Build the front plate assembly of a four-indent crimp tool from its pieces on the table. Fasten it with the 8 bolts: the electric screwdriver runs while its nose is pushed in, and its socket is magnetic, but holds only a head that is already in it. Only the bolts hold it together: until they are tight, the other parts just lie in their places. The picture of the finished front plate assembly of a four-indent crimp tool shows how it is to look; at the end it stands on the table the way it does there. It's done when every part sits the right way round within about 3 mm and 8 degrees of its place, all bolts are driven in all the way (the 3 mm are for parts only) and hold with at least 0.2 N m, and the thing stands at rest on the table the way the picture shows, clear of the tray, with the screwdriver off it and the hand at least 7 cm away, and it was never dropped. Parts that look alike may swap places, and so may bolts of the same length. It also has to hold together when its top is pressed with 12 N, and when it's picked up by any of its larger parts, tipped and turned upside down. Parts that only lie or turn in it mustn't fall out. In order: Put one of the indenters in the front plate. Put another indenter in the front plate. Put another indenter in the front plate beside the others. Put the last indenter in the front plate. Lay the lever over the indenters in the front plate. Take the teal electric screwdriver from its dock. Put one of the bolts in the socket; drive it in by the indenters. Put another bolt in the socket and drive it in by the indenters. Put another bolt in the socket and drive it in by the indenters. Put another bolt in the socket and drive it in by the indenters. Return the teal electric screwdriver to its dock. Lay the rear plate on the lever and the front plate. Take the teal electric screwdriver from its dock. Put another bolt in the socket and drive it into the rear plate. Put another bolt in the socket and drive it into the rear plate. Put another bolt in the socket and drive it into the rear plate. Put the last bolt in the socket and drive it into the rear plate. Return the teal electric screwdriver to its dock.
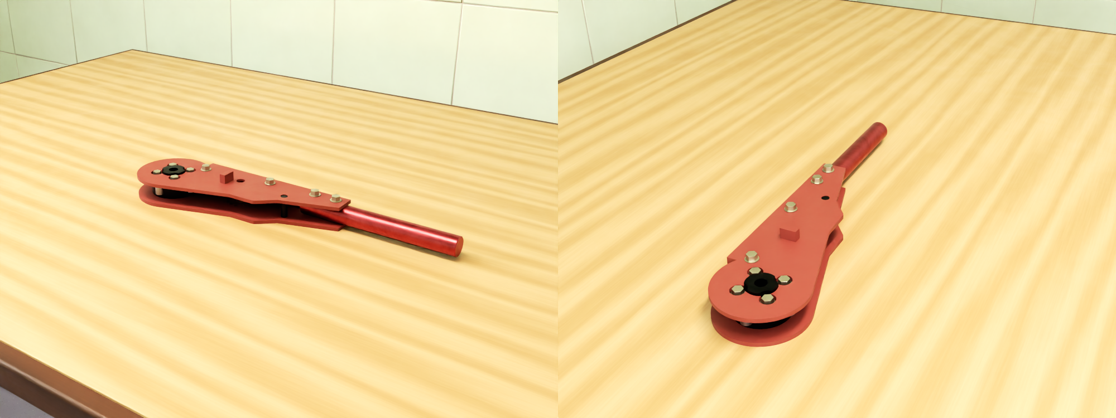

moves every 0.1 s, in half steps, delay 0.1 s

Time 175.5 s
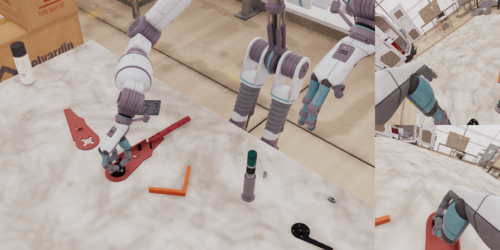C541 R430790526513596477418497442000t524543633i527570636m509556579e449733670 L575661451500600500572500570119t521513652i530370654m506370654e681668509

R494510500494504483500
R492510501494504485500
R496508501
R500506500499500496500
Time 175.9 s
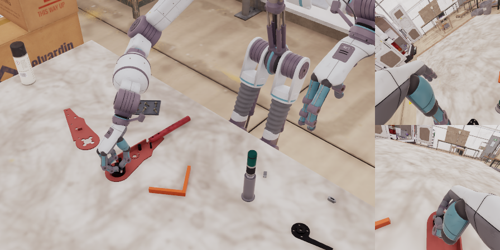C541 R429792526521594474417503445000t524543633i527570636m509556579e450734670 L575661451500600500572500570119t521514652i530370654m506370654e681668509

R500506500
R498504501500500500500
R501504502
R501504502
